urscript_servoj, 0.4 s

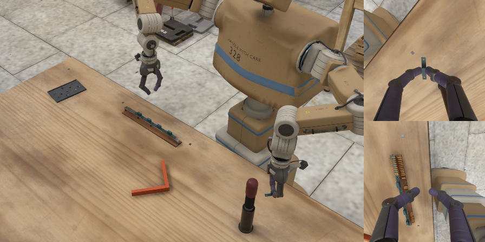R joints 118 44 -119 123 -72 10 -14, 332 -296 111, -1 -1 -100, -100 -1 1, 18, tips 0 -18 146, 0 17 147. L joints 113 56 -120 116 -74 6 25, 336 365 80, -3 0 -100, 55 83 -2, 3, tips 0 9 146, 0 -11 146. Torso joints 435. Base. Camera 1116 844 1178, -47 -57 -67, -76 65 -1
servoj([2.0674, 0.7636, -2.0844, 2.1516, -1.2513, 0.1831, -0.2507]) # right
rq_move(218) # right
set_thumb([0.000, -0.018, 0.146]) # right
set_index([0.000, 0.017, 0.147]) # right
servoj([1.9687, 0.9702, -2.0905, 2.0319, -1.2972, 0.1017, 0.4348]) # left
rq_move(249) # left
set_thumb([0.000, 0.009, 0.146]) # left
set_index([0.000, -0.011, 0.146]) # left
set_torso([0.435])
set_base([0.000, 0.000, 0.0000])

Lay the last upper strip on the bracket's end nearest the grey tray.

servoj([2.0508, 0.7630, -2.0906, 2.1482, -1.2418, 0.1663, -0.2535]) # right
rq_move(217) # right
set_index([0.000, 0.018, 0.147]) # right
servoj([1.8904, 0.6737, -2.0139, 1.9765, -1.2423, 0.1444, 0.4416]) # left
rq_move(255) # left
set_thumb([0.000, 0.000, 0.142]) # left
set_index([0.000, 0.001, 0.141]) # left
set_torso([0.441])
set_base([0.000, 0.000, 0.0001])
